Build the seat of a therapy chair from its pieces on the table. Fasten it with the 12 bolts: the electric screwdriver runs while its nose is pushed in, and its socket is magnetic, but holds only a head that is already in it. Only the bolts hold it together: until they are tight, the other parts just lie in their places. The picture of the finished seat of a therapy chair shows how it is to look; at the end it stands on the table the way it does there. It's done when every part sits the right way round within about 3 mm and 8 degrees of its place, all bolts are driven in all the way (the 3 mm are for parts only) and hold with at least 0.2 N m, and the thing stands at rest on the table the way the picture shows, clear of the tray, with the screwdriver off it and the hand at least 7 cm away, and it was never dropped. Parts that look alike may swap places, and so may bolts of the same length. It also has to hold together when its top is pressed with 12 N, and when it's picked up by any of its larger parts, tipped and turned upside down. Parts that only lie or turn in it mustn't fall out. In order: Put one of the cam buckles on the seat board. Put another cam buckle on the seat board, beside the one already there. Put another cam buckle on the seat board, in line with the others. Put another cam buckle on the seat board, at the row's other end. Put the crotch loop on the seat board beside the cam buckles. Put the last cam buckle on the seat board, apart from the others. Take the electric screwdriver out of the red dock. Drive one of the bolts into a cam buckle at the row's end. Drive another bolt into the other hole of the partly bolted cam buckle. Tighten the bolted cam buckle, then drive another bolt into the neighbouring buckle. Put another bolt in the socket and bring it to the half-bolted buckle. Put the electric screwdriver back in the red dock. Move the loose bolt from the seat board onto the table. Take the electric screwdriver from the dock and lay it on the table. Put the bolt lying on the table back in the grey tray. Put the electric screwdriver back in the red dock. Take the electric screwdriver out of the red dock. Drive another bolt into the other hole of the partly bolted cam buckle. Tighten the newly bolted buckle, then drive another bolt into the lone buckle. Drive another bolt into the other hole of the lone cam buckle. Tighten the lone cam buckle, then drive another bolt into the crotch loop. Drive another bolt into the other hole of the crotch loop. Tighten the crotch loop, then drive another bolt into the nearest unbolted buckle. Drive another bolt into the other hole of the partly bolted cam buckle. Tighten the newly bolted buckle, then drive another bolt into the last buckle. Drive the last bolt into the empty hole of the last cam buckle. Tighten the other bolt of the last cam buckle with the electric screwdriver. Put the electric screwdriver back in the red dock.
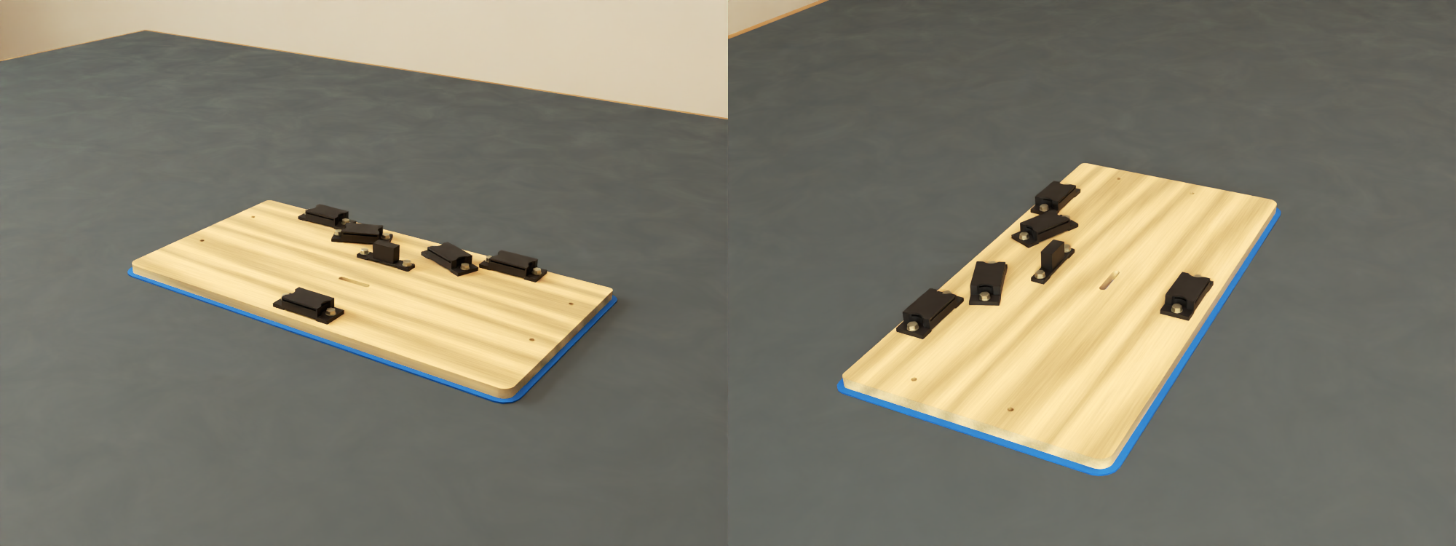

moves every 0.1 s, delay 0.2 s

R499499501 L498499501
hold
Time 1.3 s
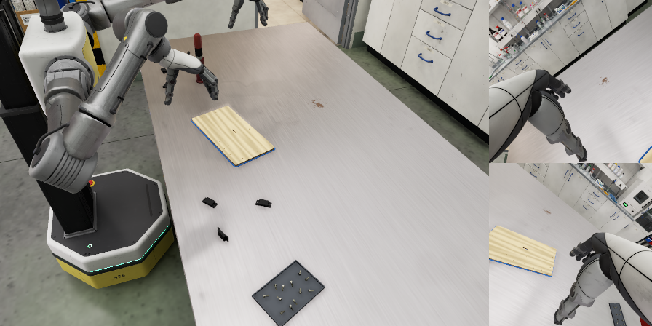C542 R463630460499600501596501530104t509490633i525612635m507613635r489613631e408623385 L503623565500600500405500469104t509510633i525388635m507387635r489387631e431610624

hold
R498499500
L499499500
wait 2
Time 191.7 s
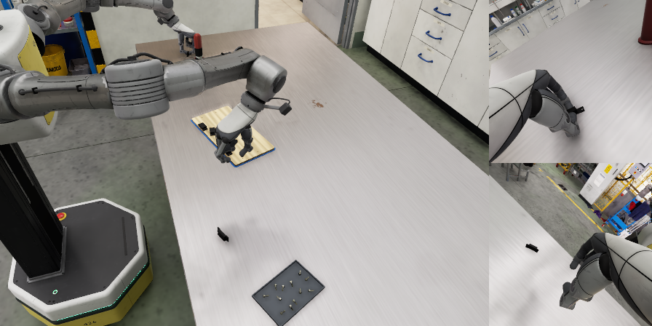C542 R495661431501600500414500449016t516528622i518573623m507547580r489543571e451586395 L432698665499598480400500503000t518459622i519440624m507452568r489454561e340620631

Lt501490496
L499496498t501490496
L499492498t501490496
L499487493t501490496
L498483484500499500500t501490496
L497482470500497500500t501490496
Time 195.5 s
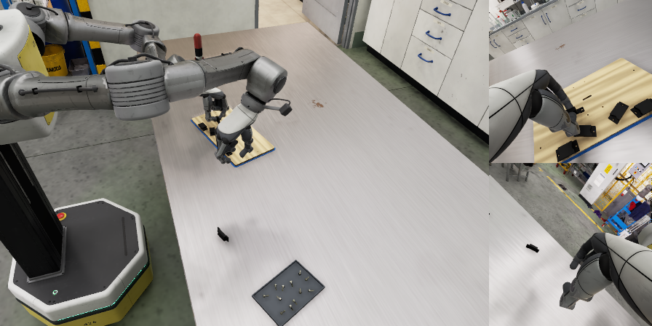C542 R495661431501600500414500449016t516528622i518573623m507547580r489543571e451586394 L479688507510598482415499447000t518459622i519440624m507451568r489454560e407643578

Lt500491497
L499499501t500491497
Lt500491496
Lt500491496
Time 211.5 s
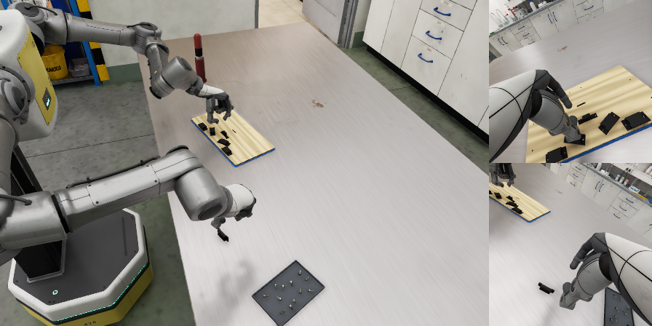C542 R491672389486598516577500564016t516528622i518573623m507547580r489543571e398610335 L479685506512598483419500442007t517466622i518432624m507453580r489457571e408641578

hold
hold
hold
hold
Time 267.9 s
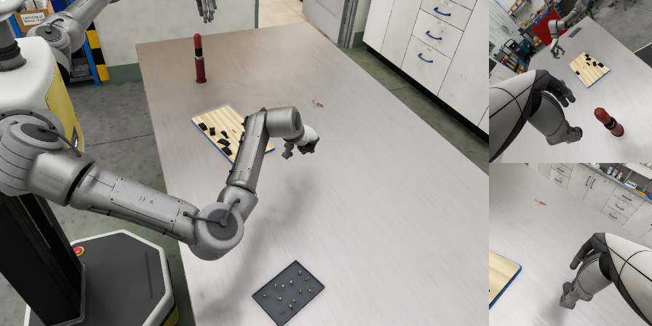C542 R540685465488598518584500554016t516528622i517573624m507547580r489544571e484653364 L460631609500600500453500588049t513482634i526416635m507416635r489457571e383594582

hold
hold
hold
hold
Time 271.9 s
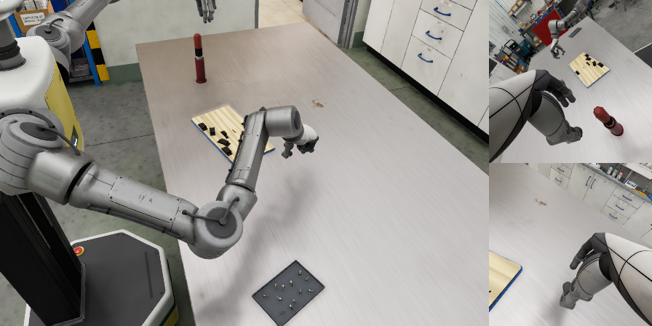C542 R540685464488598518584501554016t516528622i517573624m507547580r489544571e484653364 L461631609500600500453500588049t513482634i526416635m507416635r489457571e384594582

R497491479499489499500t501509500i501491500 L496505499
R496486466499482498500t501505500i501494500 L496506499
R496483456499477498500t501505500i501494500 L496505499
R497483451498474499500t500503499i500497499
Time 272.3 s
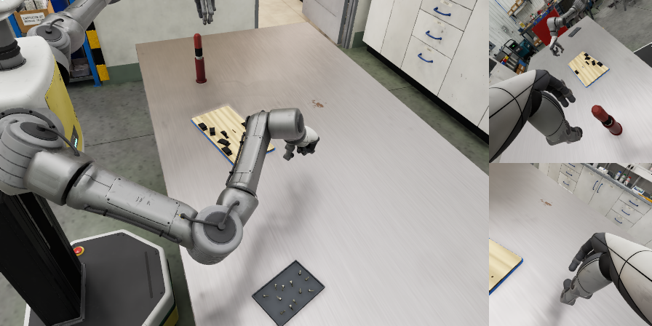C542 R539682456487598514574500567004t517536622i518566624m507547580r489544571e484649356 L460634609500600501453499588049t513482634i526416635m507416635r489457571e382595582

R497484449498472499500t501506498i501494497m500500498r500500498
R497484449499471498500t501509497i501491496m500500496r500500497
R497486449499471498500t501509497i502491496r500500497
R497489447499471498500t499497502i499503502m500500499r500500499 L499499498
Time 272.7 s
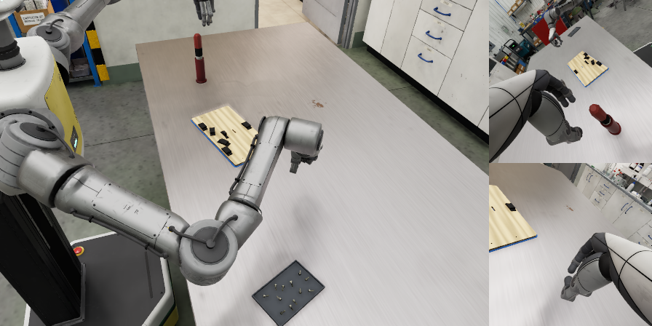C542 R538675434487599506542500591000t518542621i520560622m507547577r489544570e482639339 L459634609500600500453500588049t513482634i526416635m507416635r489457571e382595583

R497493446499471498500i499505503m500500502r500500503
R497495445499471498500t499495502
R498496445500471498500m500500502
R499499446500471498500m500500502
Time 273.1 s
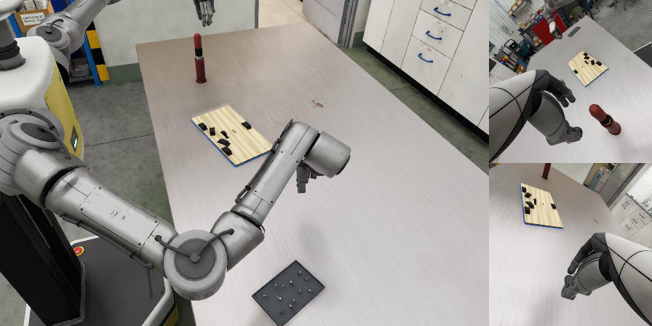C542 R538672411491600500500500600000t518540622i519562624m507547577r489544571e479634330 L459635609500600500453500588049t513482634i526416635m507416635r489457571e382596583

R499502447500471498500m500500502
R498503446500471498500
R496505446500472498500
R494508448500473498500
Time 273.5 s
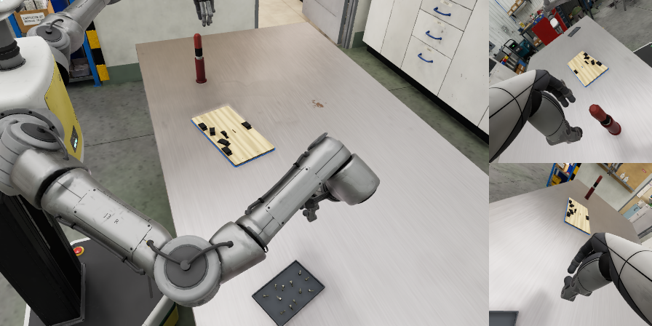C542 R538673388496600499458499591000t518539622i519563624m507547579r489544572e477631327 L459635609500600500453500588049t513482634i526416635m507416635r489457571e382596583

R493508453500476499500e500490496
R495506464500482499500e501486497
R497503478500489500500
R498501490500495500500
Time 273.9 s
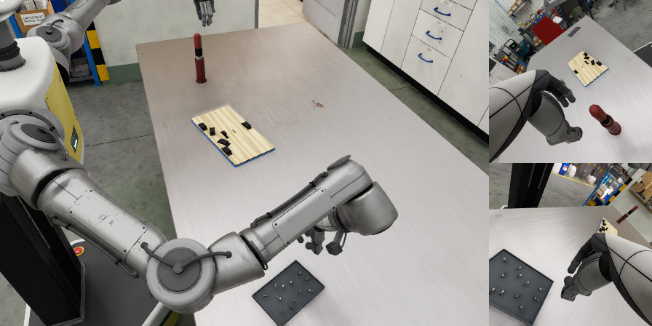C542 R536676369500600500430500571000t518539622i519563624m507547580r489544572e476628323 L459634609500600501453499588049t513482634i526416635m507416635r489457571e382596583

R498500497
hold
hold
hold
hold
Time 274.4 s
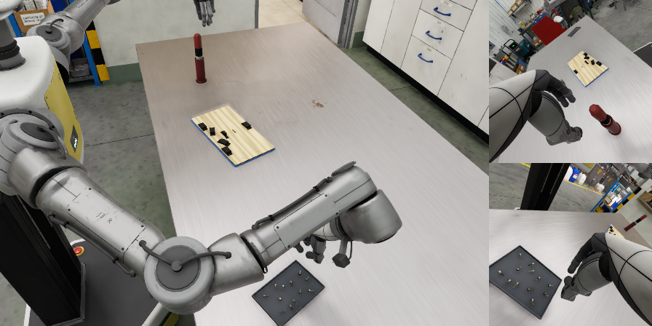C542 R536677366500600500427500568000t518539622i519563624m507547580r489544572e476627323 L459634609500600501453499588049t513482634i526416635m507416635r489457571e382595583

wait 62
L498499499
R500499499499504502500 L496502497501499499500
R500499499499509505500 L493506493501497499500
R500499499499515509500 L489511488501495499500
R500499498499521512500 L486517484501493499500
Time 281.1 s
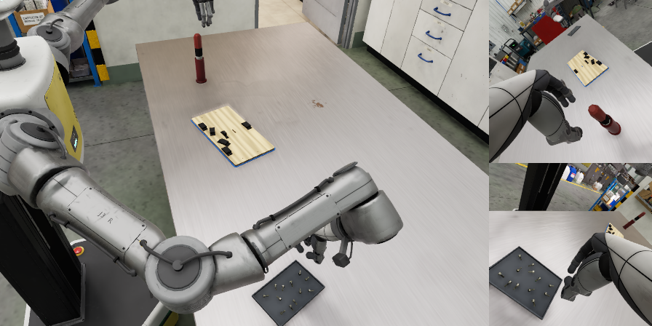C542 R536677366496600499431498573000t518539622i519563624m507547580r489544572e476627324 L458636607500600502451499587049t513482634i526416635m507416635r489457571e377595583

R500499497498525513500 L486522485500494499500
R500500496497526514500 L488525489500495499500
R501501497495526513500 L493529494
R501501497493526512500e497497495 L497532499
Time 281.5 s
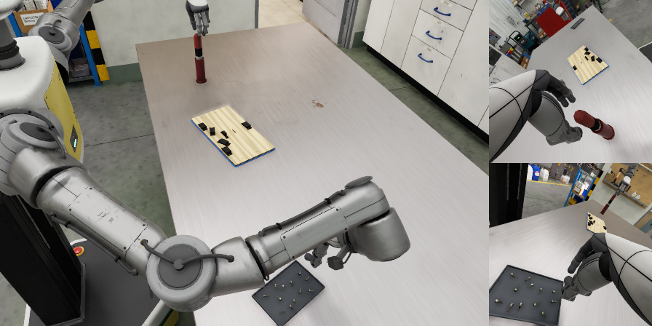C542 R535677365476597501462490592000t518539622i519563624m507547580r489544572e476628324 L453645602501600503444498583049t513482634i526416635m507416635r489457571e364595584

R500502497493527511500 L500533501
R499502498492527511500 L500531501
R498503497491526509500 L500527500e505508501
R498503497489526507500 L500523499
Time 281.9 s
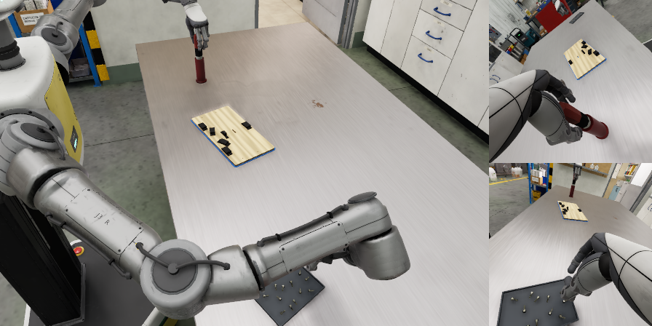C542 R535678364459591503503498600000t518539622i519563624m507547580r489544572e474627320 L453660602501600503443499582049t513482634i526416635m507416635r489457571e364600585

R498504497488527505500 L499516499
R498505497488527503500 L498510499
R498505497488526501500 L499504499
R497505497488526499500 L499502499
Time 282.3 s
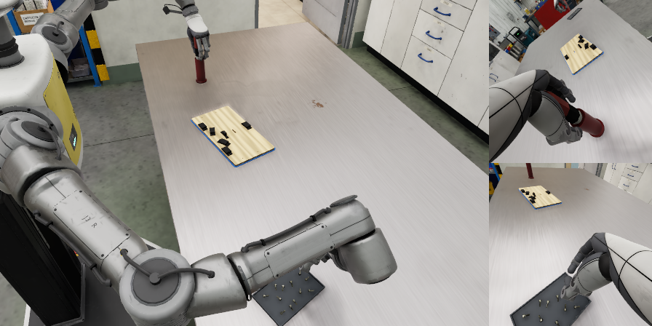C542 R534679364452588505541517589000t518539622i519563624m507547580r489544572e467622312 L453668602501600503443499582049t513482634i526416635m507416635r489457571e365602585

R497506498488527497500 L499501500
R497507498488527495500
R496507497489526493500
R495507497489526491500
